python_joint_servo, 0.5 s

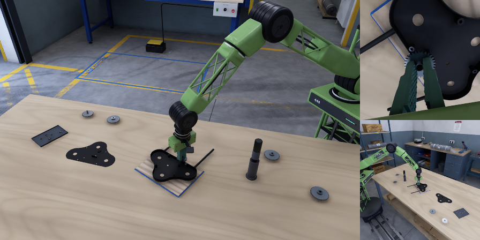R joints 1 56 82 -6 42 81, 995 -38 50, -1 -6 -100, 98 21 -2, 12. Torso joints 640. Base. Camera 1399 789 923, -35 -73 -59, -90 43 0
arm.servo_j([0.025, 0.980, 1.439, -0.096, 0.734, 1.407])
arm.gripper.move(0.012)
torso.move(0.640)
base.move(0.000, 0.000, 0.000)

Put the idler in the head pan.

arm.servo_j([0.009, 0.999, 1.400, -0.146, 0.759, 1.420])
arm.gripper.move(0.000)
